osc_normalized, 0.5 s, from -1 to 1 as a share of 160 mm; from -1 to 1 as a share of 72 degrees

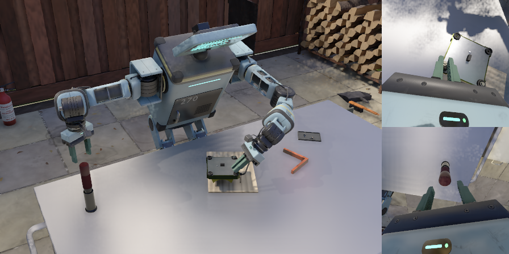R 381 -652 265, 0 1 -100, 42 -91 -1, 56. L 575 -84 129, -19 -70 -69, -96 27 -1, 11. Base. Camera 1717 -903 1170, -75 40 -52, 48 88 0

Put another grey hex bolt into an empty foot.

[0.000, 0.000, 0.000, 0.000, 0.000, 0.000, -0.02, -0.001, 0.004, -0.036, 0.000, 0.000, 0.000, 1.00, 0.000, 0.000, 0.000]
